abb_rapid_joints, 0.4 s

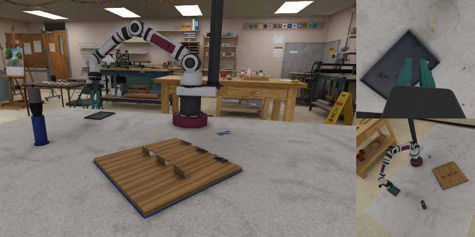R joints 92 54 72 -6 66 -155, 20 -497 59, 17 3 -98, 61 -79 8, 11. Camera 1015 151 295, -95 -20 -26, -21 98 2
MoveAbsJ [92.4,54.3,72.3,-6.3,65.8,-155.2], vmax, fine, tool0;
g_MoveTo 11.0;

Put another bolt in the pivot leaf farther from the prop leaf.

MoveAbsJ [97.3,58.4,66.3,-12.1,63.3,-164.1], vmax, fine, tool0;
